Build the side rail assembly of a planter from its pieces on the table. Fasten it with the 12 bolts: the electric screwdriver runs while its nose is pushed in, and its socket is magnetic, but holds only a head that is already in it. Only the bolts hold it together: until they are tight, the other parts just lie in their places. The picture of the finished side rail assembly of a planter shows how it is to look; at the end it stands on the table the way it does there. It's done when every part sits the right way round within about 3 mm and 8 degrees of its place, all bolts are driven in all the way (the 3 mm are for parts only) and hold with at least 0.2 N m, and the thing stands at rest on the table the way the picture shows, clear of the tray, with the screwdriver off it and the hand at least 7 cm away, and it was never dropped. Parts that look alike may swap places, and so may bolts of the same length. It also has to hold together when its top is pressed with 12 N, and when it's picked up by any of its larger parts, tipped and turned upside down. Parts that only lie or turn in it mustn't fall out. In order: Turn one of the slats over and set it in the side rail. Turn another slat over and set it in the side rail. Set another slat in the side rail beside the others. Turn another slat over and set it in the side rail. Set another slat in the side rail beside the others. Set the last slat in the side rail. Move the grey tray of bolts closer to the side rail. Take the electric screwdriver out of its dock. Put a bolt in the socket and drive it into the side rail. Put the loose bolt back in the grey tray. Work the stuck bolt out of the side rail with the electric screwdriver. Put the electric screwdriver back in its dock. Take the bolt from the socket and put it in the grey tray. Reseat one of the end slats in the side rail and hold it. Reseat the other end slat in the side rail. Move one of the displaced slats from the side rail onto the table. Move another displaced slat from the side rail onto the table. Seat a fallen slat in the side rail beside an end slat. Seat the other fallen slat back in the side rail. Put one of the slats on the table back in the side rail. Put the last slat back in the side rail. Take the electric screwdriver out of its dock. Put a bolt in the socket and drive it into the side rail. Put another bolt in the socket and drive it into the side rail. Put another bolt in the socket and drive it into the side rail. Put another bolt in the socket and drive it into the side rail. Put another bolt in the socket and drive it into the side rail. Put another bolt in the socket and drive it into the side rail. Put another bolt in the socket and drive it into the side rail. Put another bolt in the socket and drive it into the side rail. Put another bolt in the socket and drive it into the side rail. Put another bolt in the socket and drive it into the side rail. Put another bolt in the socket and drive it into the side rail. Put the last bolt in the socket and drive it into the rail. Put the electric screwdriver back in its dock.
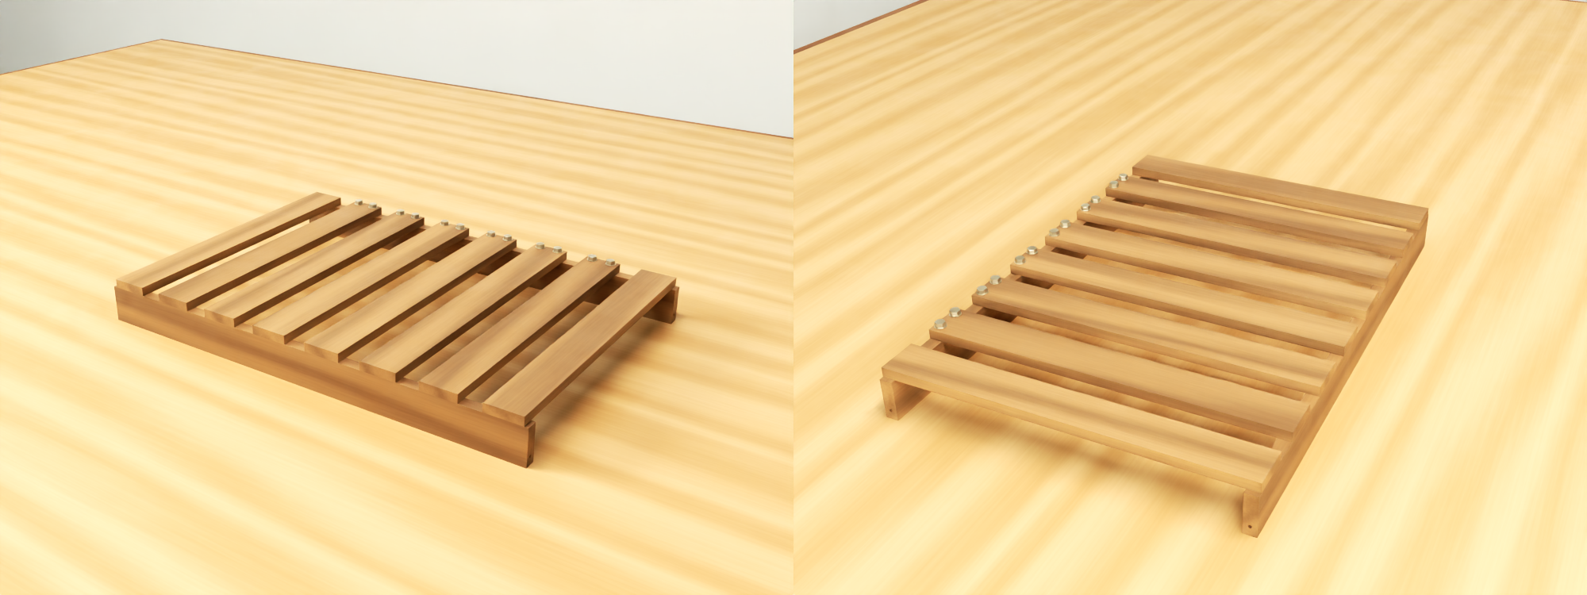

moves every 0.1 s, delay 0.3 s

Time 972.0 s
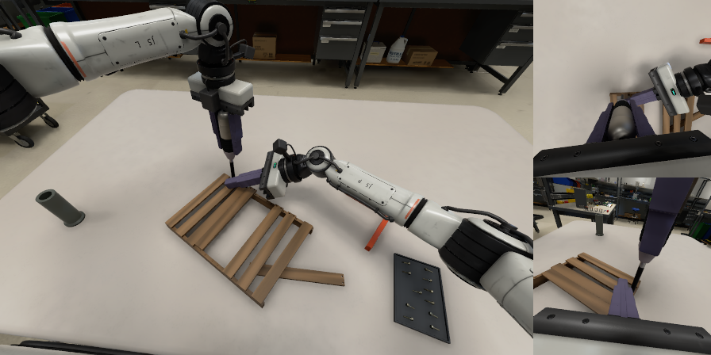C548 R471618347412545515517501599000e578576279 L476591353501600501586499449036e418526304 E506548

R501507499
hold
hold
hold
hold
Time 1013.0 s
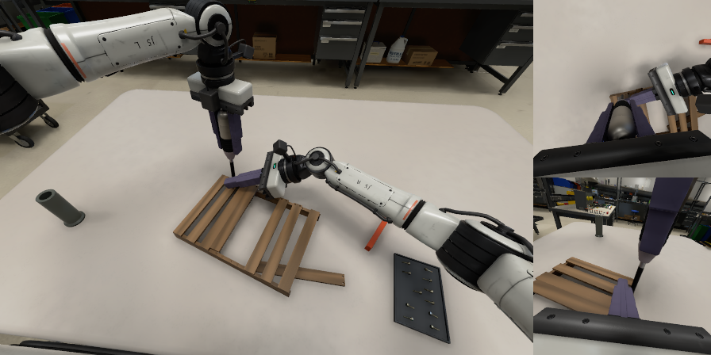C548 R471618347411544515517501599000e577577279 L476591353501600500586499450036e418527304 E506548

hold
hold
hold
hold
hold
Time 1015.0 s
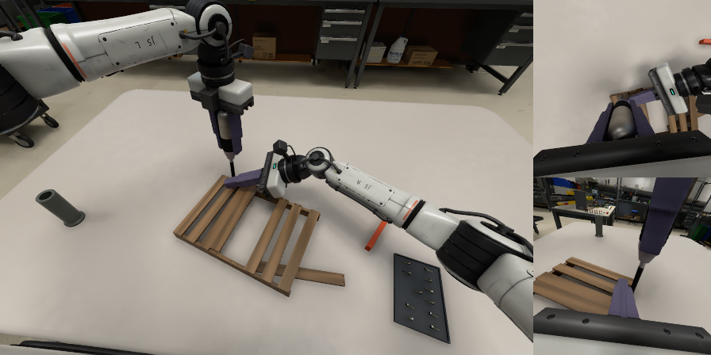C548 R471618347411544515517501599000e577577279 L476591353501600500586499450036e418527304 E506548

hold
hold
hold
hold
hold
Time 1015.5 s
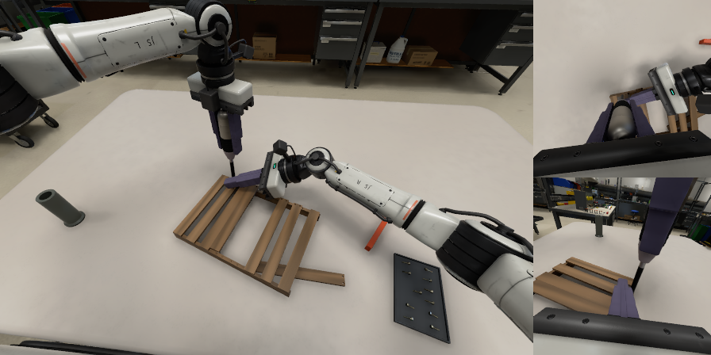C548 R471618347411544515517501599000e577577279 L476591353501600500586499450036e418527304 E506548

hold
hold
hold
hold
hold
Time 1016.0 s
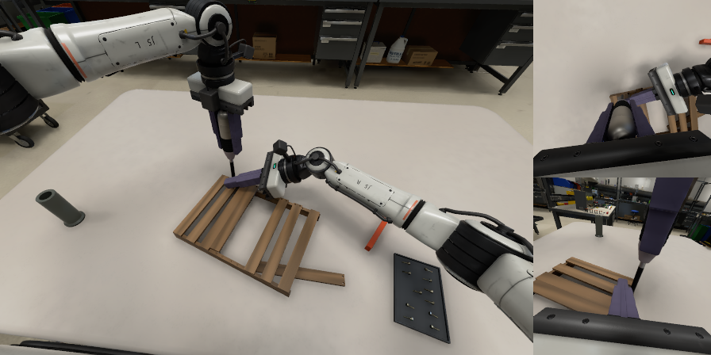C548 R471618347411544515517501599000e577577279 L476591353501600500586499450036e418527304 E506548

hold
hold
hold
hold
hold
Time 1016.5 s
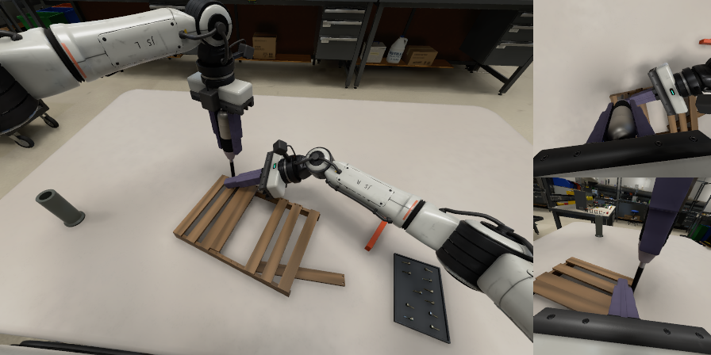C548 R471618347411544515517501599000e577577279 L476591353501600500586499450036e418527304 E506548

L500498500
R502509499 L500499500
R502508499 L500500500
R502506499
R502504498
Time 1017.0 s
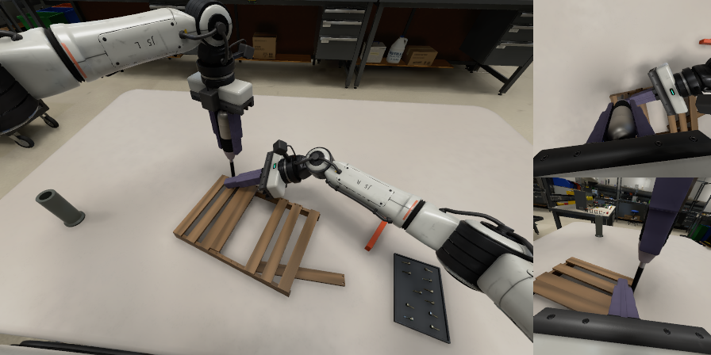C548 R471618347411544515517501599000e577577279 L476591353501600500586499450036e418527304 E506548

R501502498
R501497499
R502491500
R507487499500501499500
R514489496499501498500
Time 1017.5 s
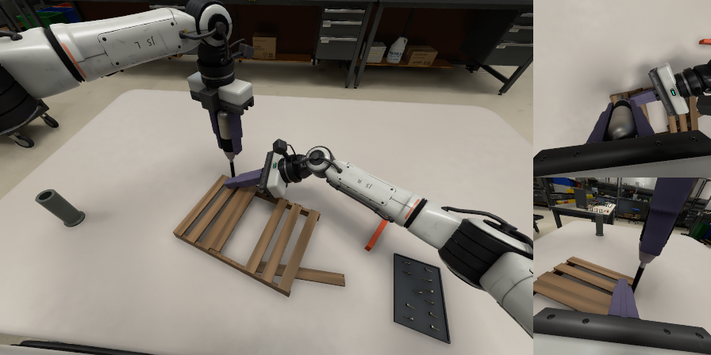C548 R471618347412545515517501599000e578577279 L476591353501600500586499450036e418527304 E506548

R524493494499502497500
R532496493499504497500
R538500492499505496500
R540502491499504496500
R537503491499504497500
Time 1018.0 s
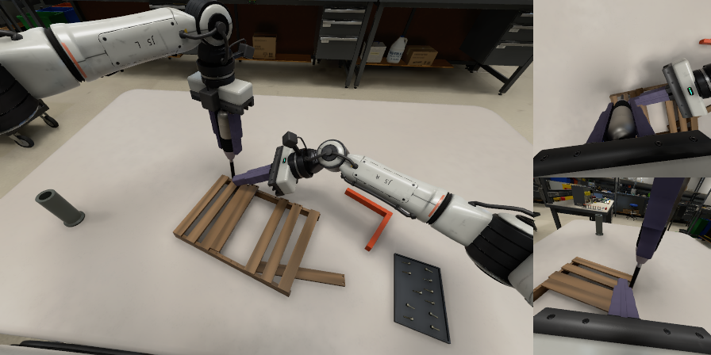C548 R480613345414549517520502598000e585573279 L476591353501600500586499450036e418527304 E506548

R531505492499503497500
R520509494500502498500
R511512497500501499500
R505512499
R502509501
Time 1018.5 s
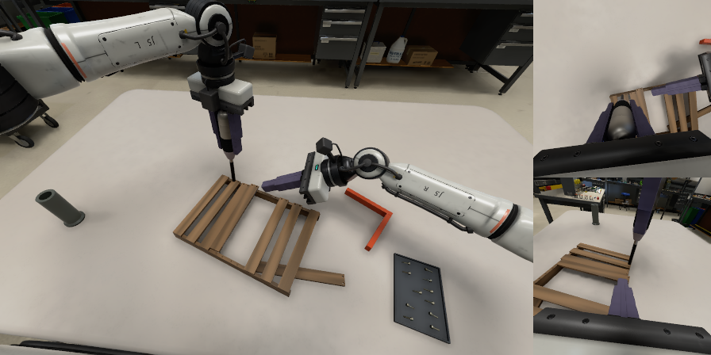C548 R499614341419554523528501596000e602569271 L476591353501600500586499450036e418527304 E506548

R500508500
R500506499
R500506499
R500508500499500499500
R500510500
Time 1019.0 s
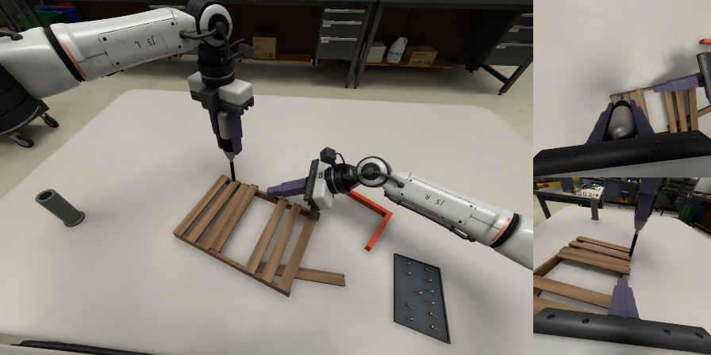C548 R501620340419554524529501596000e604571268 L476591353501600500586499450036e418527304 E506548

R501512499
R500513498
R500513498
hold
hold
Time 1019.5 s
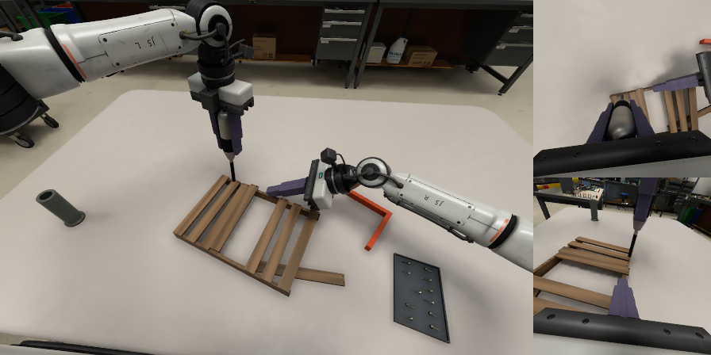C548 R501620341419553524529501596000e603572268 L476591353501600501587499450036e418527304 E506548

hold
hold
hold
hold
hold
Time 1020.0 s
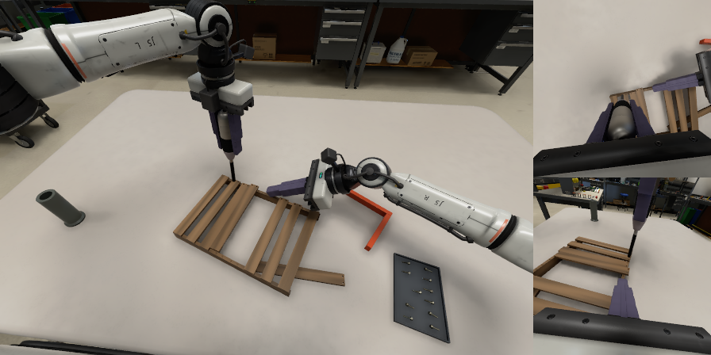C548 R501620341419553524529501596000e603572268 L476591353501600501586499450036e418527304 E506548

hold
hold
hold
hold
hold
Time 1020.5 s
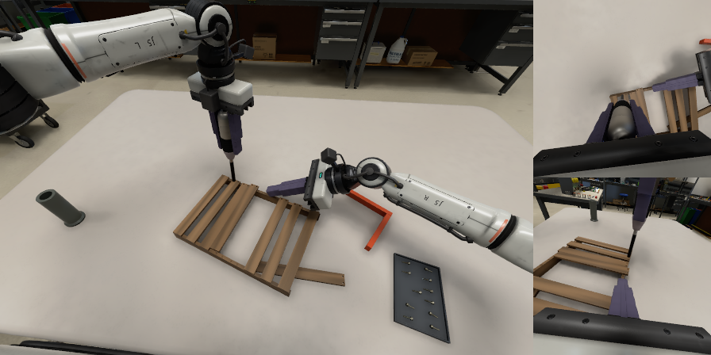C548 R501620341419553525529501596000e603572268 L476591353501600501587499450036e418527304 E506548

hold
hold
hold
hold
hold
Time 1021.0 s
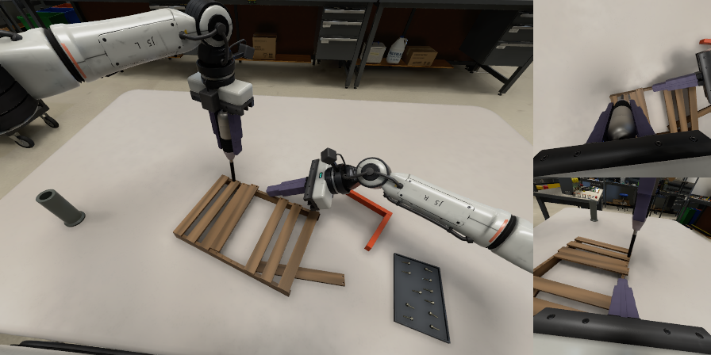C548 R501620341419553525529501596000e603572268 L476591353501600501586499450036e418527304 E506548

hold
hold
hold
hold
hold
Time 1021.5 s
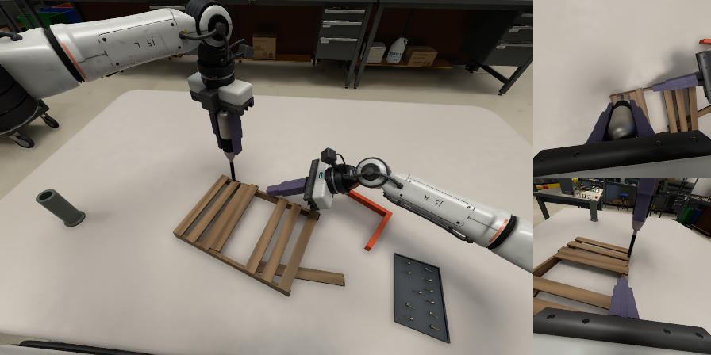C548 R501620341419553525529501596000e603572268 L476591353501600501586499450036e418527304 E506548

hold
hold
hold
hold
hold
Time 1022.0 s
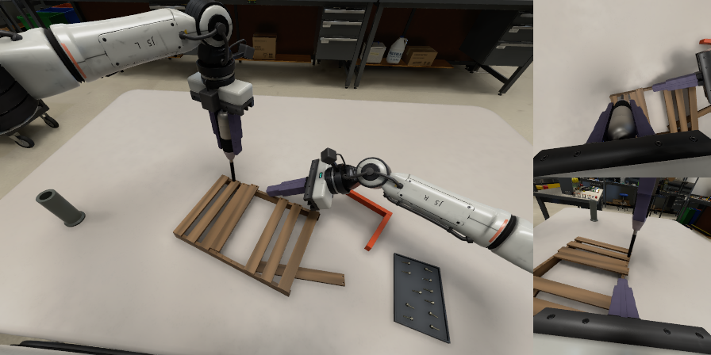C548 R501620341419553525529501596000e603572268 L476591353501600501586499450036e418527304 E506548

hold
hold
hold
hold
hold
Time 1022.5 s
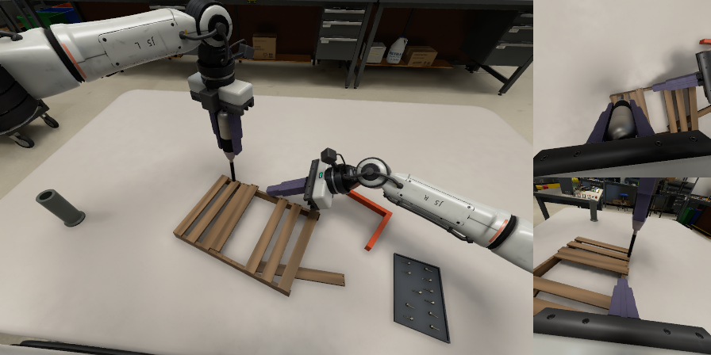C548 R501620341419553525529501596000e603572268 L476591353501600501587499450036e418527304 E506548

hold
hold
hold
hold
hold
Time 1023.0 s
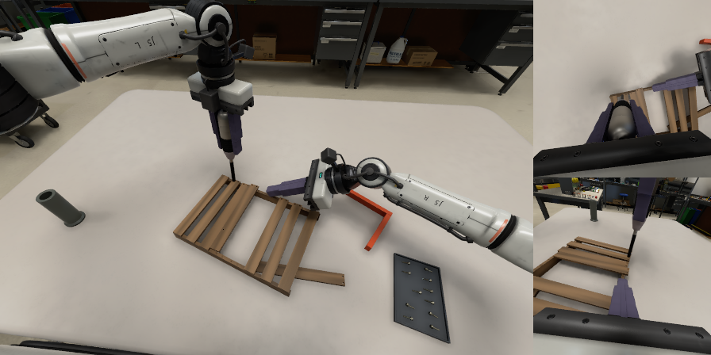C548 R501620341419553525529501596000e603572268 L476591353501600501586499450036e418527304 E506548

hold
hold
hold
hold
hold
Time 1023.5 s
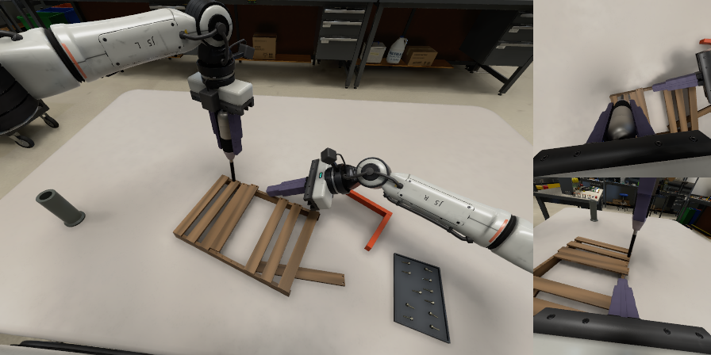C548 R501620341419553525529501596000e603572268 L476591353501600501586499450036e418527304 E506548

hold
hold
hold
hold
hold
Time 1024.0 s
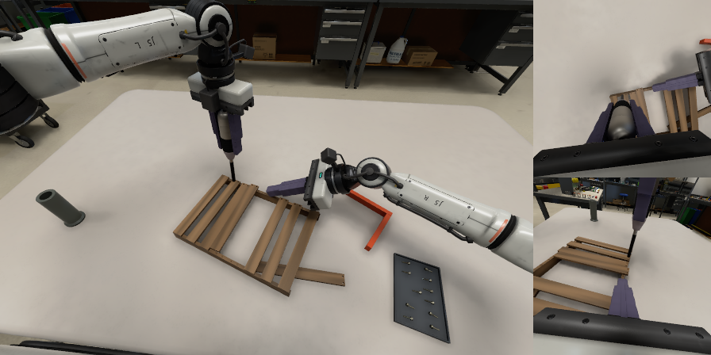C548 R501620341419553525529501596000e603572268 L476591353501600501587499450036e418527304 E506548

hold
hold
hold
hold
hold
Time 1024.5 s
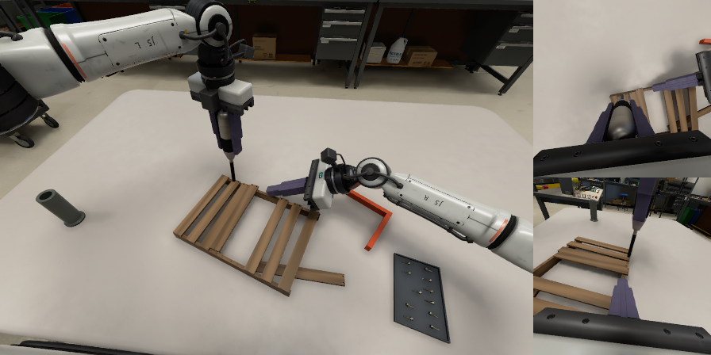C548 R501620341419553525529501596000e603572268 L476591353501600500586499450036e418527304 E506548

hold
hold
hold
hold
hold
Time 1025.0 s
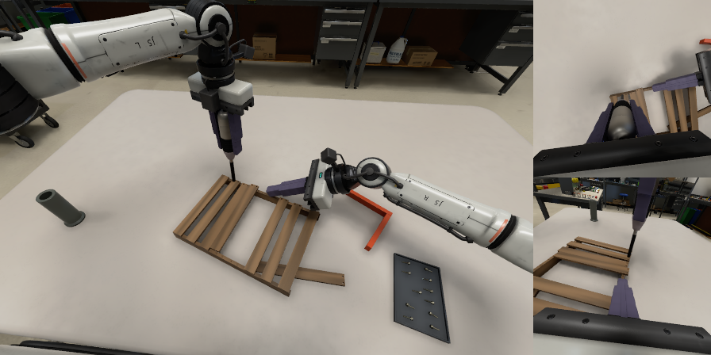C548 R501620341419553525529501596000e603572268 L476591353501600501586499450036e418527304 E506548

hold
hold
hold
hold
hold
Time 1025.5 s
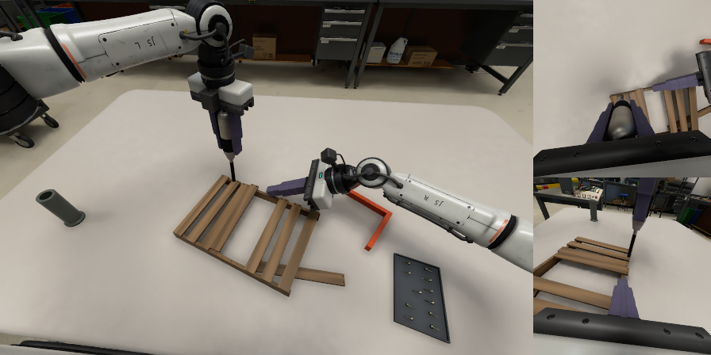C548 R501620341419553525529501596000e603572268 L476591353501600501586499450036e418527304 E506548

hold
hold
hold
hold
hold
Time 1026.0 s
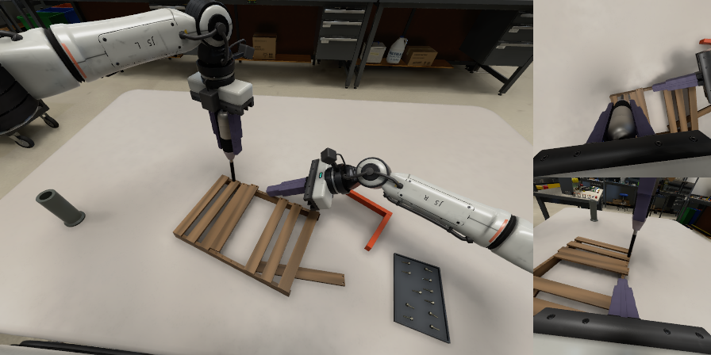C548 R501620341419553525529501596000e603572268 L476591353501600501586499450036e418527304 E506548

hold
hold
hold
hold
hold
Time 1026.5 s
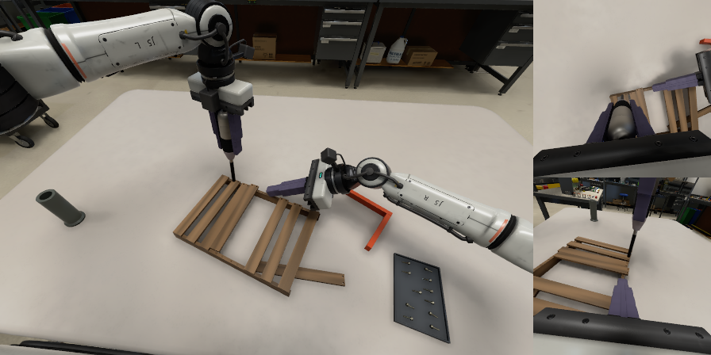C548 R501620341419553525529501596000e603572268 L476591353501600500586499450036e418527304 E506548

hold
hold
hold
hold
hold
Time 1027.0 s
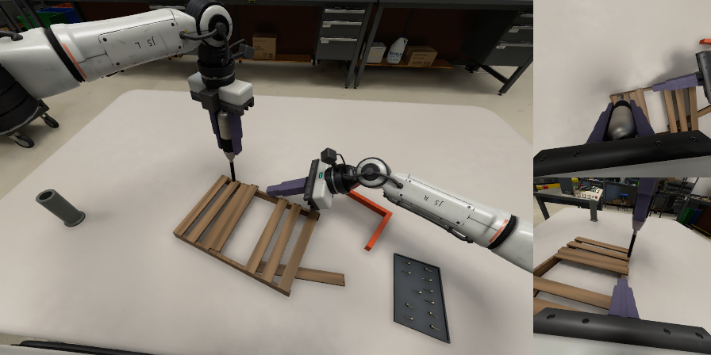C548 R501620341419553525529501596000e603572268 L476591353501600501586499450036e418527304 E506548

hold
hold
hold
hold
hold
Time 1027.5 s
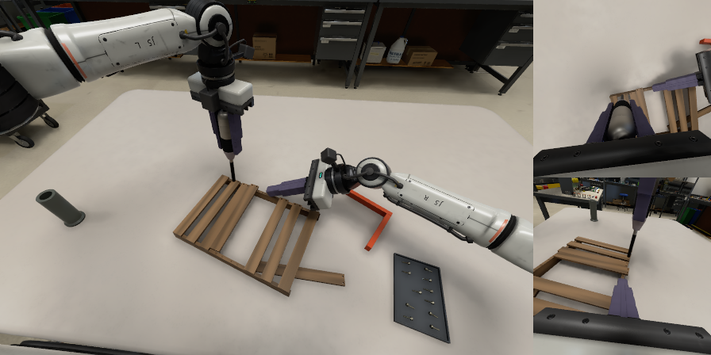C548 R501620341419553525529501596000e603572268 L476591353501600500586499450036e418527304 E506548

hold
hold
hold
hold
hold
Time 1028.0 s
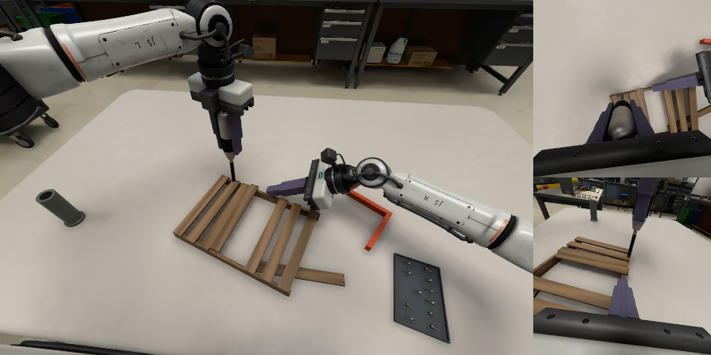C548 R501620341419553525529501596000e603572268 L476591353501600501586499450036e418527304 E506548

hold
hold
hold
hold
hold
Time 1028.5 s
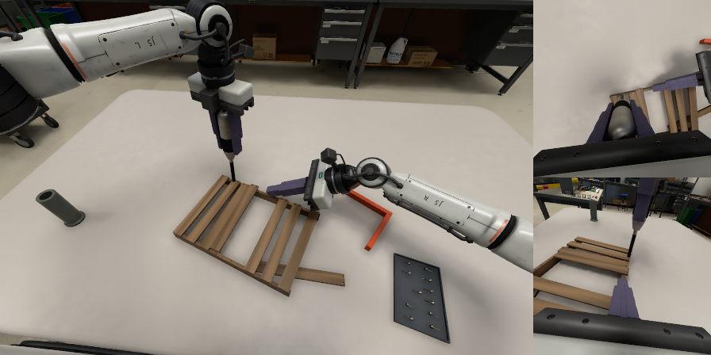C548 R501620341419553525529501596000e603572268 L476591353501600501586499450036e418527304 E506548

hold
hold
hold
hold
hold
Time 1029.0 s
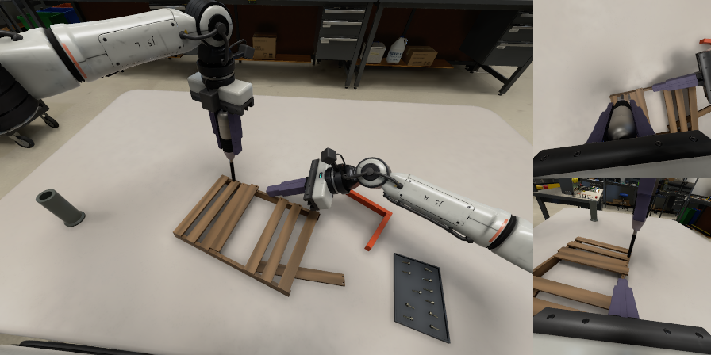C548 R501620341419553525529501596000e603572268 L476591353501600500586499450036e418527304 E506548

hold
hold
hold
hold
hold
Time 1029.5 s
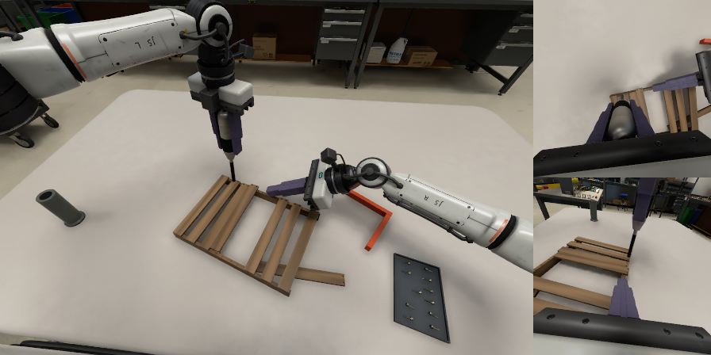C548 R501620341419553525529501596000e603572268 L476591353501600500586499450036e418527304 E506548

hold
hold
hold
hold
hold
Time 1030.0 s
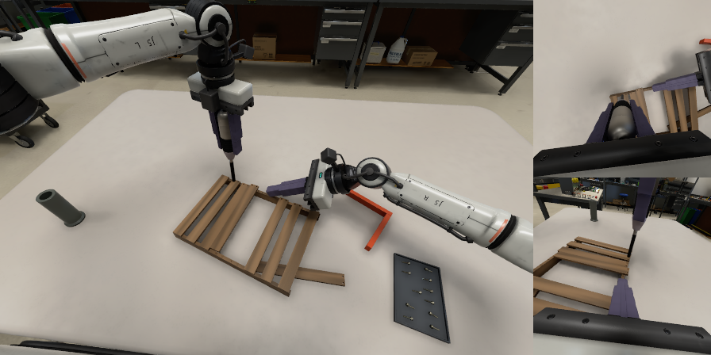C548 R501620341419553525529501596000e603572268 L476591353501600500586499450036e418527304 E506548

hold
hold
hold
hold
hold
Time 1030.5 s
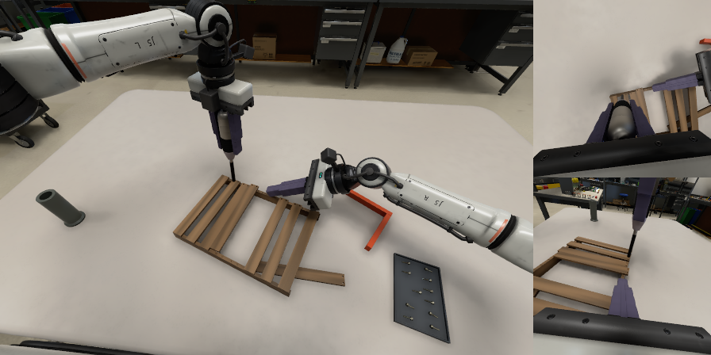C548 R501620341419553525529501596000e603572268 L476591353501600501587499450036e418527304 E506548

L499500501500500497500
L498499502499500496500
hold
hold
hold
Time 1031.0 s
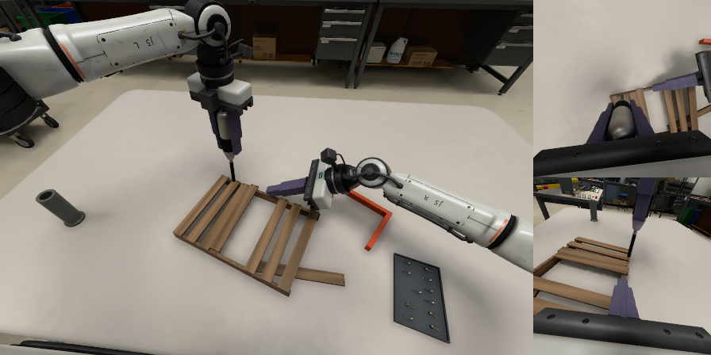C548 R501620341419553525529501596000e603572268 L475591353502600500586498450036e418527304 E506548

hold
hold
hold
hold
hold
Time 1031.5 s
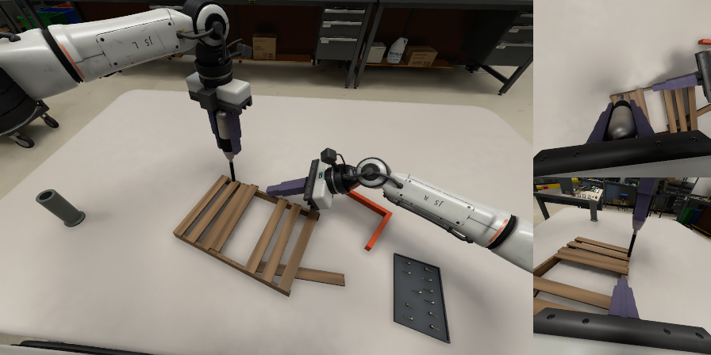C548 R501620341419553525529501596000e603572268 L475591353503600500586498450036e418527304 E506548

hold
hold
hold
hold
hold
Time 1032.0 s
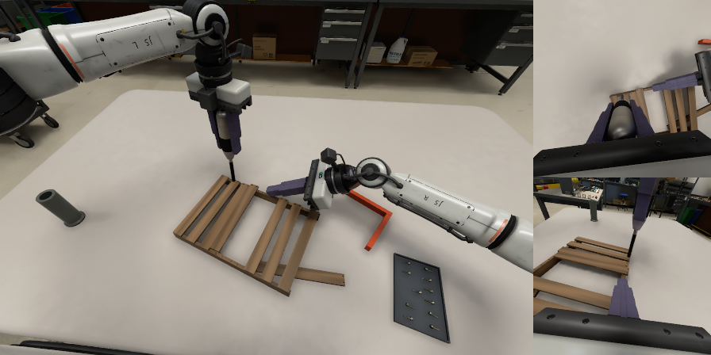C548 R501620341419553525529501596000e603572268 L475591353503600500586498450036e418527304 E506548

hold
hold
hold
hold
hold
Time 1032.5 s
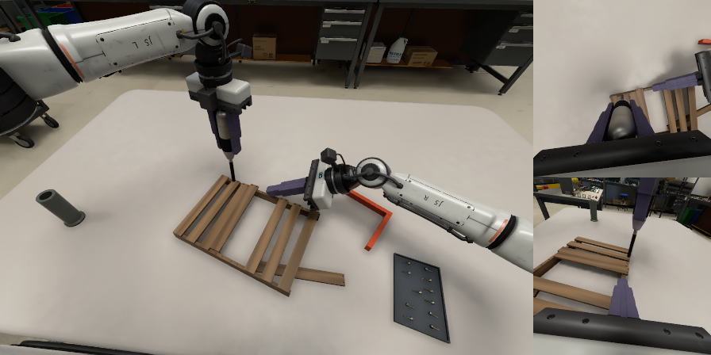C548 R501620341419553525529501596000e603572268 L475591353503600500586497450036e418527304 E506548

hold
hold
hold
hold
hold
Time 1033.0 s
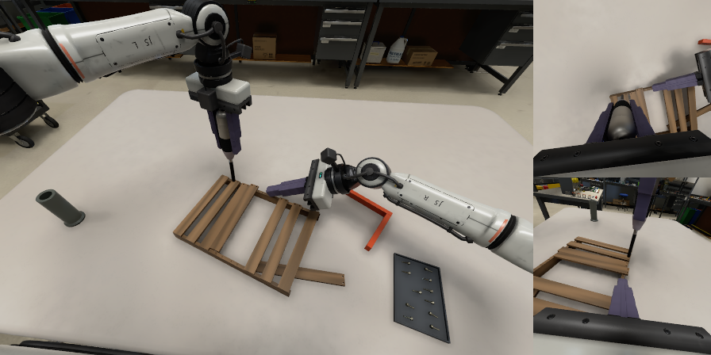C548 R501620341419553525529501596000e603572268 L475591353503600499586497450036e418527304 E506548

hold
hold
hold
hold
hold
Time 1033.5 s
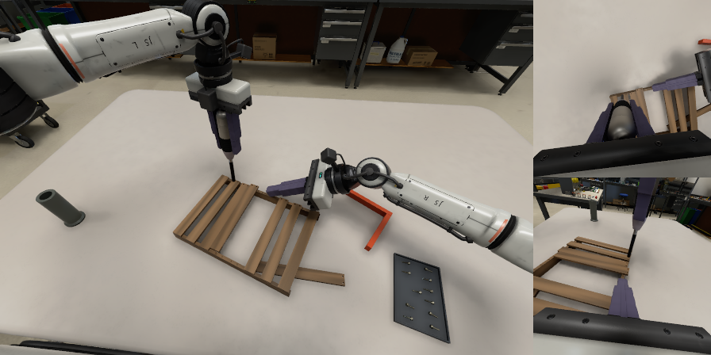C548 R501620341419553525529501596000e603572268 L475591353503600500586498450036e417527304 E506548

hold
hold
hold
hold
hold
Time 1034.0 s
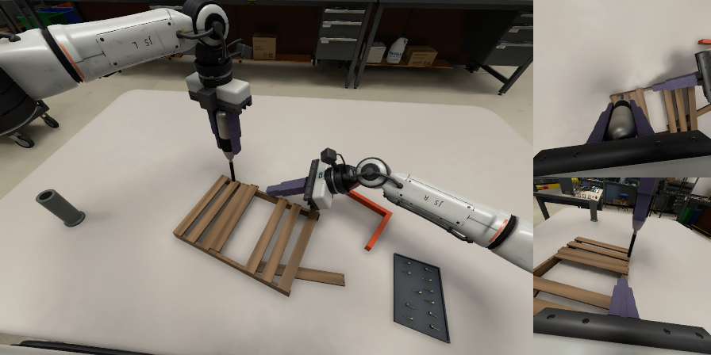C548 R501620341419553525529501596000e603572268 L475591353503600500586498450036e417527304 E506548

hold
hold
hold
hold
hold
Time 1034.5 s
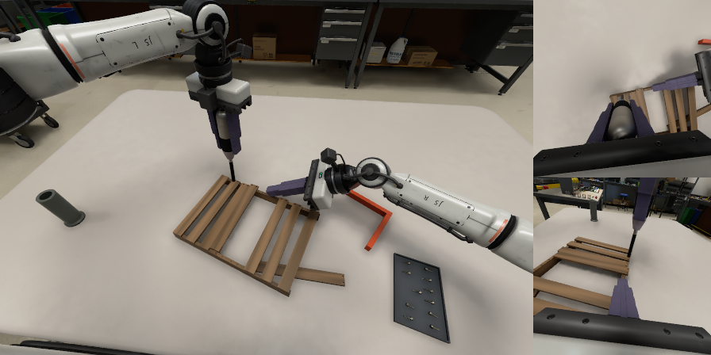C548 R501620341419553525529501596000e603572268 L475591353503600499586497450036e418527304 E506548

hold
hold
L499499501500500497500
L498499502499500496500
L497499503499500496500
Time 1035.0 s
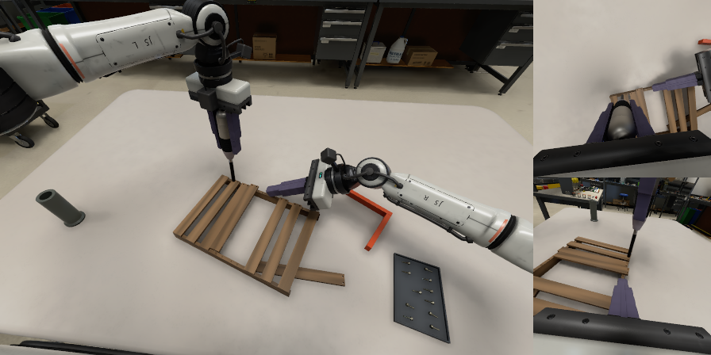C548 R501620341419553525529501596000e603572268 L475591353503600500586497450036e418527304 E506548

L498499502
hold
hold
hold
hold
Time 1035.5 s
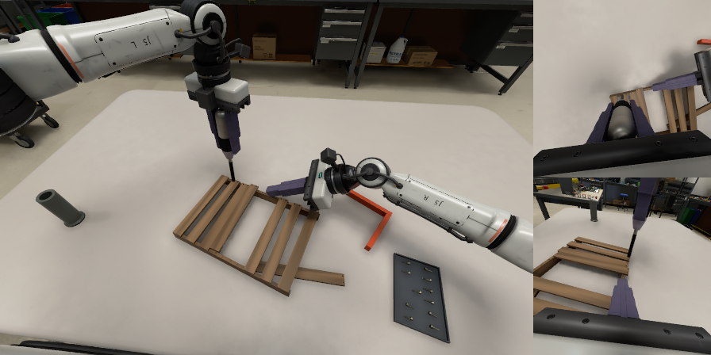C548 R501620341419553525529501596000e603572268 L475591353504600499586496449036e417527304 E506548

hold
hold
hold
hold
hold
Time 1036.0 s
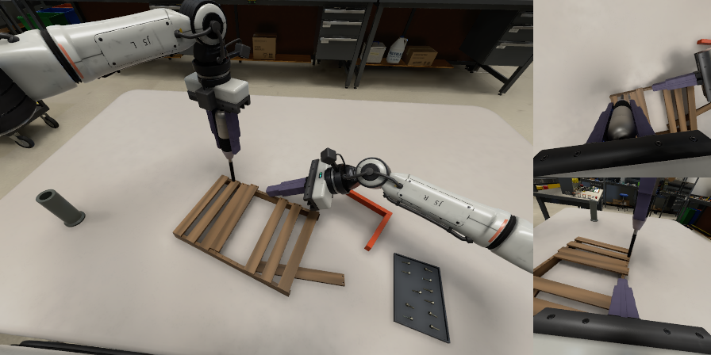C548 R501620341419553525529501596000e603572268 L475591353504600499586496449036e417527304 E506548

hold
hold
hold
hold
hold
